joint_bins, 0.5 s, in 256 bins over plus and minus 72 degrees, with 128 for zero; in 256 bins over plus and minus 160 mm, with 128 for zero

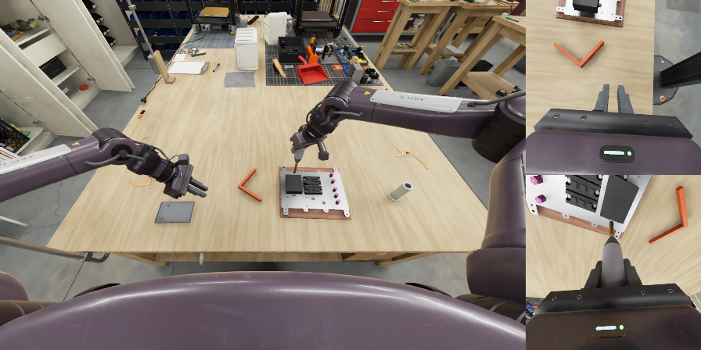R joints 99 36 -112 89 -55 -4 121, 610 -143 209, 35 15 -93, -38 92 0, 36. L joints 87 70 -106 108 -52 21 -141, 435 210 178, 0 -56 -83, -100 0 0, 15. Torso joints 780. Base. Head 0 55. Camera 130 1 720, 57 0 -82, 0 -100 0

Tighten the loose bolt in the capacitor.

136 143 128 161 123 123 132 0 129 128 128 128 127 128 128 34 125 128 128 128 128 128
